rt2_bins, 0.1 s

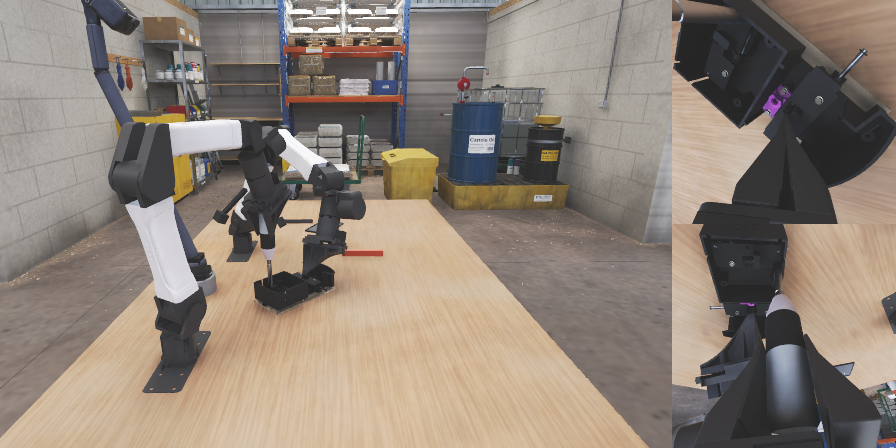R 198 -56 182, 17 38 -91, -88 47 3, 36. L 290 -7 62, -17 -39 -90, 35 83 -43, 0. Camera 368 -1014 498, 0 96 -30, 100 -1 -1

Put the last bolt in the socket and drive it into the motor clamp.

0 128 128 128 128 128 128 167 128 128 128 128 128 128 255
